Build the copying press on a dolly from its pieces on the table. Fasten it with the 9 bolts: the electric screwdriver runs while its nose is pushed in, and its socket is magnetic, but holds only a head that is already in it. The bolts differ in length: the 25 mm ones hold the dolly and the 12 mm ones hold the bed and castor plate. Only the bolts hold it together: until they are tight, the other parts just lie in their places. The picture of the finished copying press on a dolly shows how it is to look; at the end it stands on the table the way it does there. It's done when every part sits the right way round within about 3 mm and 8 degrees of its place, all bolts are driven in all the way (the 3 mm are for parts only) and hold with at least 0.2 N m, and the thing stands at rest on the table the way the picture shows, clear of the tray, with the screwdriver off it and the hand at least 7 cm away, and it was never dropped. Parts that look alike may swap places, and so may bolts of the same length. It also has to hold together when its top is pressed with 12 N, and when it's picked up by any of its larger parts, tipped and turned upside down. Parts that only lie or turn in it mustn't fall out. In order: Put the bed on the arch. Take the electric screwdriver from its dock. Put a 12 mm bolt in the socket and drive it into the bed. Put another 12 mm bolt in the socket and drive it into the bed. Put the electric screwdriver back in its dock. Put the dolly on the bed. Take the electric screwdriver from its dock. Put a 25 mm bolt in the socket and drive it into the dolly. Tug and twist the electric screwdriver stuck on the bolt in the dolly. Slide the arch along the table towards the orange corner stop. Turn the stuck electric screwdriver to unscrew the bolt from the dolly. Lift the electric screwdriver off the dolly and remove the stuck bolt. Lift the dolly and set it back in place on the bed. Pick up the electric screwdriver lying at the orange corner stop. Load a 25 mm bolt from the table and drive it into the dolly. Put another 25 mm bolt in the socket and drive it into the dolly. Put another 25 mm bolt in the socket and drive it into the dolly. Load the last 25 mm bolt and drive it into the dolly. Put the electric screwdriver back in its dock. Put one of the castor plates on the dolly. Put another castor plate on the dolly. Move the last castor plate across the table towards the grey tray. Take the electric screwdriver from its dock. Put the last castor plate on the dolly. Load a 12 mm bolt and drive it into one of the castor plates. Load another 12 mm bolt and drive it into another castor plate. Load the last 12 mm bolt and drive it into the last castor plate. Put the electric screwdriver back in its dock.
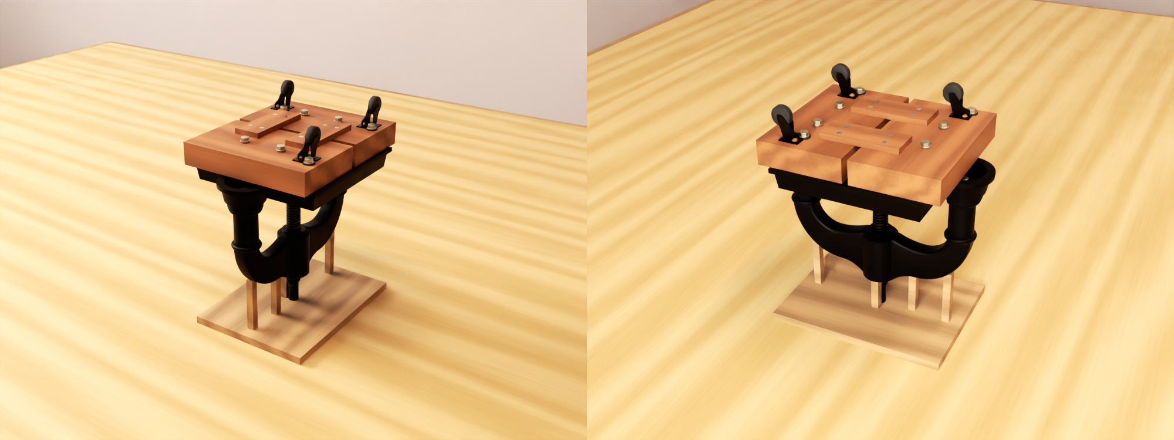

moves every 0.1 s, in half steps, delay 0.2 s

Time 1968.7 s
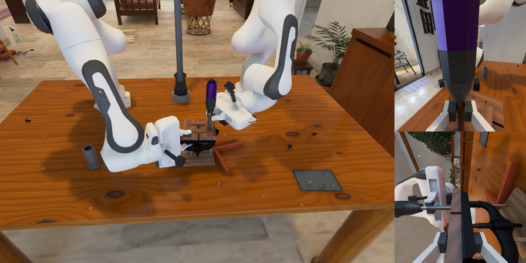C539 R497629407591501542499600500033e405533441 L512611413413499450450503586010e573503489

hold
hold
hold
hold
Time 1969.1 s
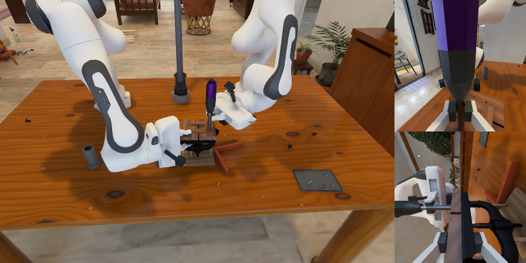C539 R496629407591501542499600500033e405533441 L512611413414499450450503586010e573503489

hold
R503502500
hold
hold
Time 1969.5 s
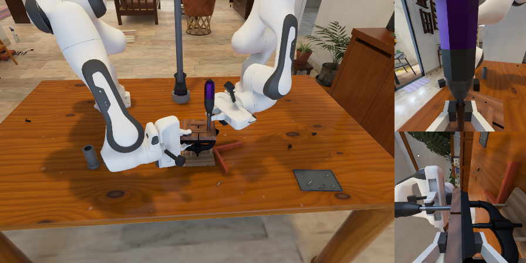C539 R496629407591501542499600500033e405533441 L512611413414499449449503586010e573504488

hold
hold
hold
hold
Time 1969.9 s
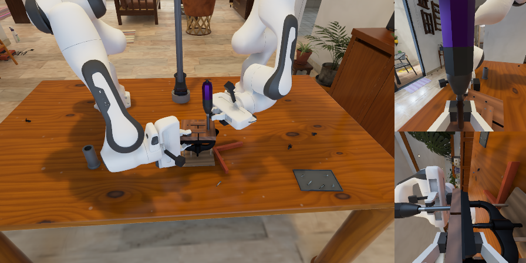C539 R496629406591501542499600500034e405533441 L512611414414499450450504586000e573504489

hold
hold
hold
L500500500
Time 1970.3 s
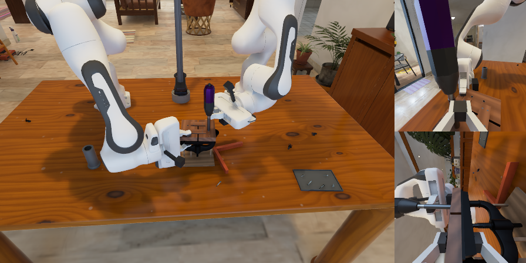C539 R496629406591501542499600500033e405533441 L512611413413498450450505587000e573504488

hold
hold
hold
hold
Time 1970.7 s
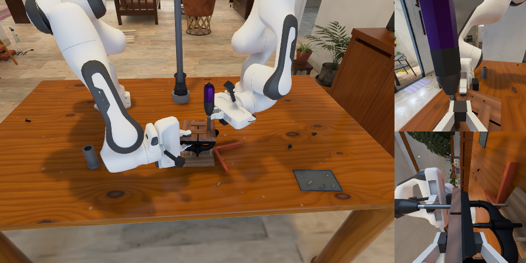C539 R496629406591501542499600500033e405533441 L512611414413498450450505587000e573504488

hold
hold
hold
hold
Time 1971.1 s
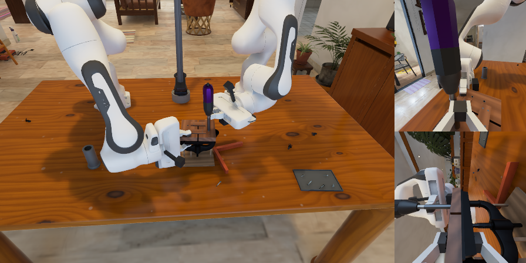C539 R496629406591501542499600500033e405533441 L512611413413498450450505587000e573504488

hold
hold
hold
hold
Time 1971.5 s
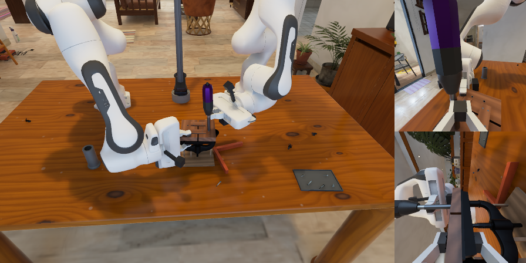C539 R496629406591501542499600500033e405533441 L512611413413498450450505587000e573504488

hold
hold
hold
hold
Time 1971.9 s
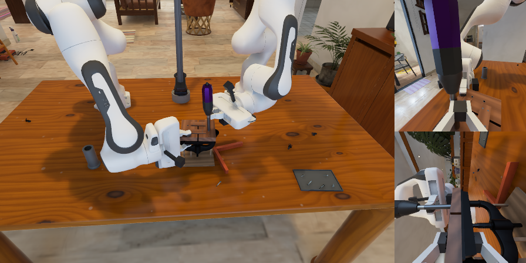C539 R496629406591501542499600500033e405533441 L512611413413498450450505587000e573504488

hold
hold
hold
hold
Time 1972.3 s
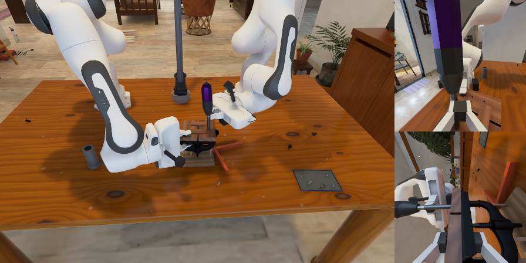C539 R496629406591501542499600500033e405533441 L512611413413498450450505587000e573504488

hold
hold
hold
hold
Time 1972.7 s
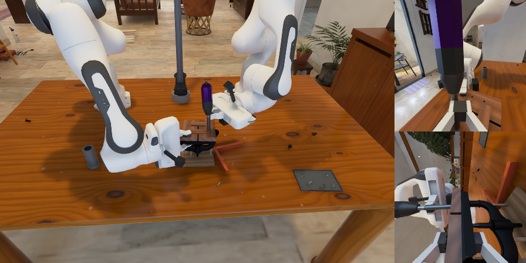C539 R496629406591501542499600500033e405533441 L512611413413498450450505587000e573504488

hold
L500500500500500500520
hold
hold
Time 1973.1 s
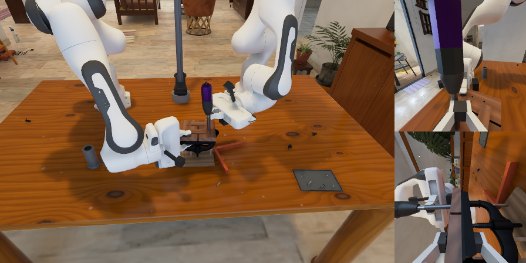C539 R496629406591501542499600500033e405533441 L512611413413498450450505587000e573504488

hold
hold
hold
hold
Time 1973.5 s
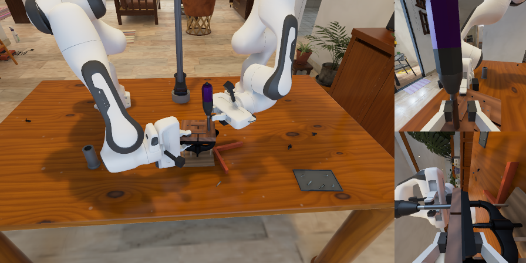C539 R496629406591501542499600500033e405533441 L512611414413498450450505587020e573504488

hold
hold
hold
hold
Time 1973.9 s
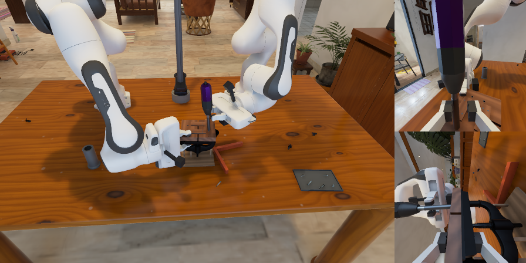C539 R496629406591501542499600500033e405533441 L512611413413498450450505587020e573504488

hold
hold
hold
hold
